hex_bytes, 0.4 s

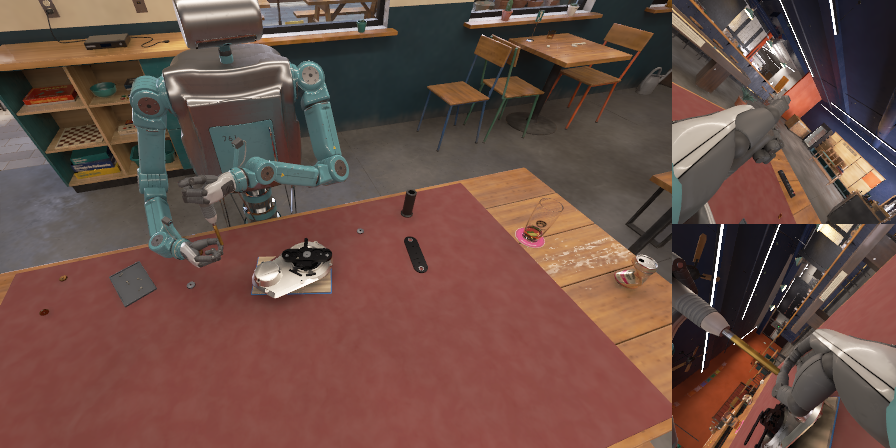R -319 695 597, 95 -15 29, 28 -5 -96, 0, tips 18 41 105, 19 54 107, 7 45 63. L -388 483 595, -99 -6 -9, -10 3 99, 0, tips 65 -95 79, 21 -38 72, 5 -36 70. Base. Camera 850, 0 71 70, 100 -1 0

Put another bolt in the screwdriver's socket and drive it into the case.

8027E67FFA37822844FFF800800800800800800800800800800800800800800800FFF800800800800800800800800800800800800
